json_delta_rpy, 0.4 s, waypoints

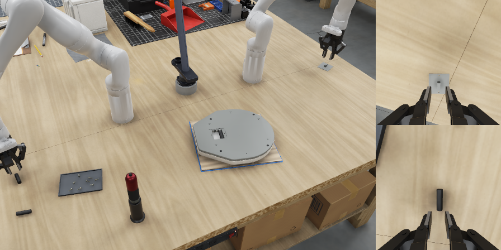R 200 -774 805, 0 1 -100, 15 -99 -1, 25. L 146 709 843, -1 -1 -100, -93 -37 1, 27. Camera 1199 -571 1741, -67 32 -67, 44 90 0

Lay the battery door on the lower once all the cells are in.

{"right": {"position": {"x": -0.1, "y": 0.0, "z": 0.2}, "rotation": {"roll": -0.1, "pitch": 0.0, "yaw": 0.0}}, "left": {"position": {"x": -9.1, "y": 14.7, "z": -32.2}, "rotation": {"roll": 0.5, "pitch": 0.0, "yaw": -1.0}, "grip": 0.24}}
